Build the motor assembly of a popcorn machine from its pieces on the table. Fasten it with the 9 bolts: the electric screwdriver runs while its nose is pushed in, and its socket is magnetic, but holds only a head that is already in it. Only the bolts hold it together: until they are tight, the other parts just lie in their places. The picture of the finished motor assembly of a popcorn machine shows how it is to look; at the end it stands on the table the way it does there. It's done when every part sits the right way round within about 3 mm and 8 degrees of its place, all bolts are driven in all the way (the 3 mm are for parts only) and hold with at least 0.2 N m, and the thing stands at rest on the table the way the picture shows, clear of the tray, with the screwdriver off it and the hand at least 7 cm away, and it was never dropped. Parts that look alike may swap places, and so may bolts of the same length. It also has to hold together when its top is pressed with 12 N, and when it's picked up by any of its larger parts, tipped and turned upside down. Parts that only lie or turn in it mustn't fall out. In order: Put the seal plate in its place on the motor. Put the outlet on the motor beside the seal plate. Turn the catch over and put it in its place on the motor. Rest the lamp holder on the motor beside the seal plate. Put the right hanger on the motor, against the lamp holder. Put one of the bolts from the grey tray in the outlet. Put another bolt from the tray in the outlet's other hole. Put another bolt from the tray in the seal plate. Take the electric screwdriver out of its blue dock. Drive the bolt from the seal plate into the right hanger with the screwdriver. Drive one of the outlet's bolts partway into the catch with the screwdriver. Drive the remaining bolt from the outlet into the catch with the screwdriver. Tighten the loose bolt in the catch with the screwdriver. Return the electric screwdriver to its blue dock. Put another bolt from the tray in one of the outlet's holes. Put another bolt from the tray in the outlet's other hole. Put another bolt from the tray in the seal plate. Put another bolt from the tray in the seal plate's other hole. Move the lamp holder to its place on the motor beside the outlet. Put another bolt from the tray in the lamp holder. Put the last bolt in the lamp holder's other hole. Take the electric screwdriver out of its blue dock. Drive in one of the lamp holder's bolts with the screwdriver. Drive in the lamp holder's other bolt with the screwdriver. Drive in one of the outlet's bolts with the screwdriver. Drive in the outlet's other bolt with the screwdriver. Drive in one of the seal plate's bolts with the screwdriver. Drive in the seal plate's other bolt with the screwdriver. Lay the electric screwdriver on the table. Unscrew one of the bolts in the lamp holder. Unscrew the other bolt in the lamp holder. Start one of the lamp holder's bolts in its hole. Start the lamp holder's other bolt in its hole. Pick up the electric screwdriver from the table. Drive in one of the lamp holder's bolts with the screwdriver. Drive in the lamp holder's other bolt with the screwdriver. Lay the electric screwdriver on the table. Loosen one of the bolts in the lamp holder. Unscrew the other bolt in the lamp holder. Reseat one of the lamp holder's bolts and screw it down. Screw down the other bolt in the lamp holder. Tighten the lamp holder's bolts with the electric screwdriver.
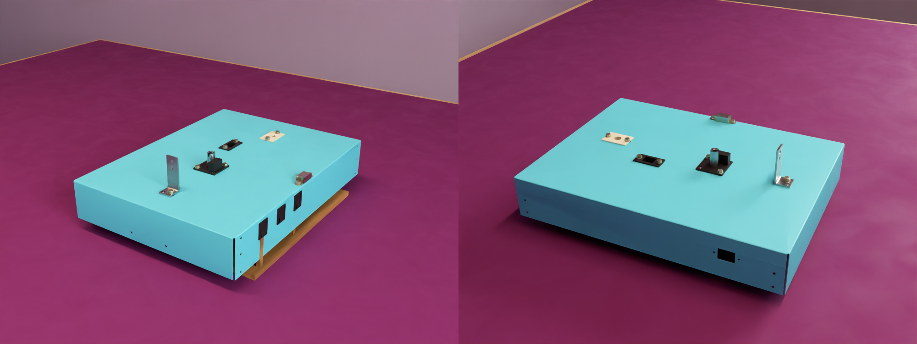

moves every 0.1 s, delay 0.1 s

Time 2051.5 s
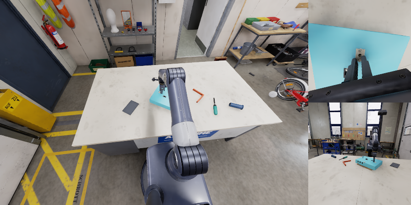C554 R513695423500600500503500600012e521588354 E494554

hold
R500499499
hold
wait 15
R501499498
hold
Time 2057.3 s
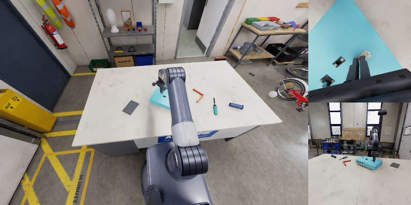C554 R517693421500600500428500569006e524586351 E494554

R500500499500450500500
R500500498500450501500
R500500498500450501500
R500500498500451500500
R500500498500451500500
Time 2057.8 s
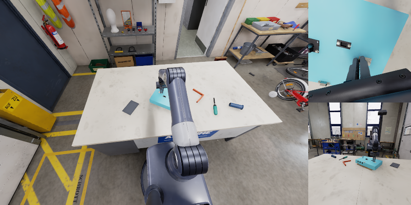C554 R513695423500600500402500481006e521588353 E494554

R500500499500451500500
R500500499500450500500
R501500498500449500500
R501500498500449500500
R500500499499451500500
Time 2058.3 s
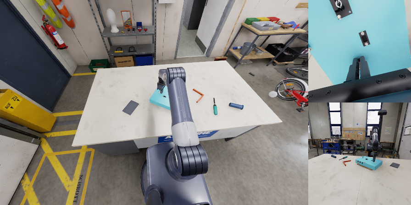C554 R513695423499600500468500405006e521587353 E494554

R500500499499451500500
R500500498500451500500
R500500498501451500500
R500500498500450500500
R500500498499451500500
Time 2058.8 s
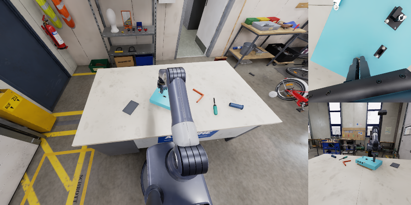C554 R513695423500600500557500418006e521588353 E494554

R500500498500465500500
R500500498500486500500
hold
hold
hold
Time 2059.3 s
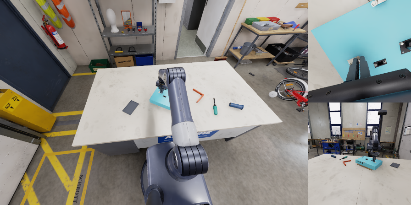C554 R513695423500600499586500448006e521588353 E494554

hold
hold
R500500498500500500514
R500500498500500500505
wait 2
R501499500500503501500
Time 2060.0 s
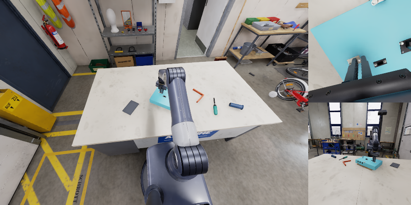C554 R513695423500600499586499449011e521588353 E494554

R501499499500520501500
R501498499500539500500
R500498499500547500500
R500499500500550500500
R501499500500550500500
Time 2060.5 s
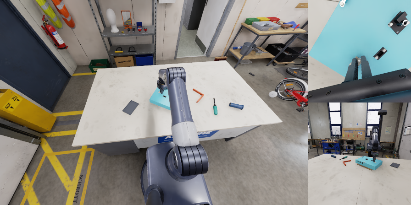C554 R513695423499600499543500410011e521587353 E494554

R501499500500550500500
R501499500500551500500
R501499500500550500500
R501499499500550500500
R500499498500550500500
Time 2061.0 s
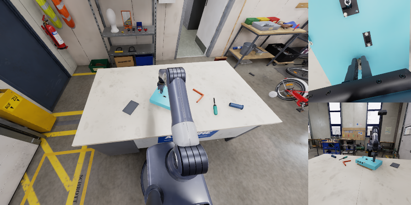C554 R514695423500600500443500418011e521588354 E494554

R500499499500550500500
R500499499500550500500
R501500499500550500500
R501500499500550500500
R500500499500550500500
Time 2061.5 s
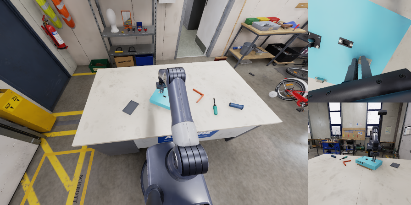C554 R514695423500600499400500498011e521588354 E494554

R500499499500550500500
R500499499501549500500
R501499500501550500500
R501499500500549500500
R501500499500549501500
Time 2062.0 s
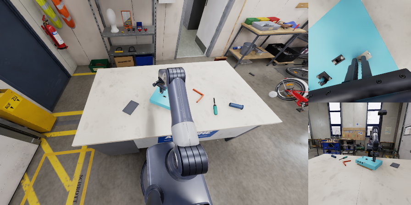C554 R513695423501600499441501581011e521588354 E494554

R500499499500550500500
R500499499500548500500
R500499499500530500500
R501499499501511500500
hold
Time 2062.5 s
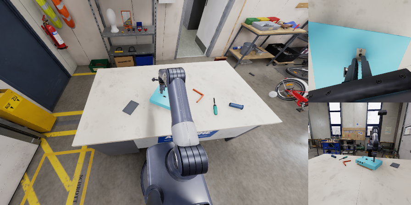C554 R513695423500600499502501600011e521588354 E494554

R500499500500500500500
hold
hold
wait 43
R501500498
hold
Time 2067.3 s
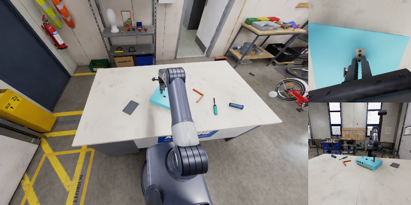C554 R513695423500600499503501600011e521588354 E494554

hold
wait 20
R501499499500500500489
hold
hold
hold
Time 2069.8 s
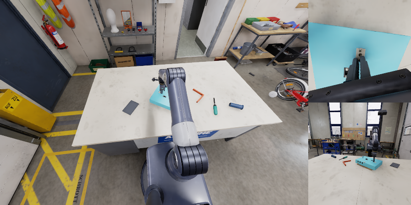C554 R513695423500600499503501600006e521588354 E494554

hold
hold
hold
hold
hold
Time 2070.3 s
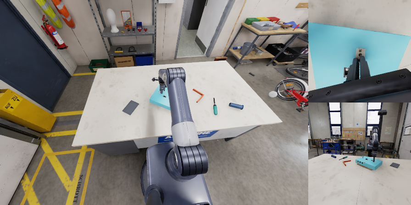C554 R513695423500600499503501600006e521588354 E494554

hold
hold
hold
R500499499500492500500
R500499499500473500500
